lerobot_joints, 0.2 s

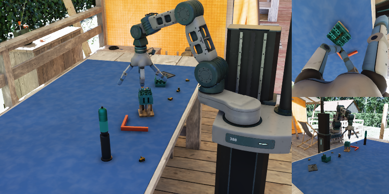R joints 117 -10 18 101 0 60 -134, -130 -513 188, 0 0 -100, 90 44 0, 5, tips 0 -12 158, 117 0 144, 0 12 158, -112 0 148. Torso joints 570. Base. Camera 1399 109 823, -85 -34 -40, -35 93 -3
{"j1.pos": 117.3, "j2.pos": -10.2, "j3.pos": 18.1, "j4.pos": 101.4, "j5.pos": 0.3, "j6.pos": 60.4, "j7.pos": -133.7, "grip.pos": 3, "thumb_x.pos": 0.0, "thumb_y.pos": -11.5, "thumb_z.pos": 157.8, "index_x.pos": 117.2, "index_y.pos": 0.0, "index_z.pos": 144.1, "middle_x.pos": 0.0, "middle_y.pos": 12.3, "middle_z.pos": 157.8, "ring_x.pos": -111.8, "ring_y.pos": 0.0, "ring_z.pos": 147.8, "t1.pos": 569.9, "forward.pos": 0.0, "left.pos": 0.0, "turn_left.pos": 0.0}

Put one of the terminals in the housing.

{"j1.pos": 118.6, "j2.pos": -8.9, "j3.pos": 18.3, "j4.pos": 101.4, "j5.pos": -4.4, "j6.pos": 59.2, "j7.pos": -132.4, "grip.pos": 0, "thumb_x.pos": 0.0, "thumb_y.pos": -8.1, "thumb_z.pos": 156.1, "index_x.pos": 117.4, "index_y.pos": 0.0, "index_z.pos": 144.4, "middle_x.pos": 0.0, "middle_y.pos": 7.1, "middle_z.pos": 154.8, "ring_x.pos": -111.8, "ring_y.pos": 0.0, "ring_z.pos": 147.8, "t1.pos": 569.9, "forward.pos": 0.0, "left.pos": 0.0, "turn_left.pos": 0.0}
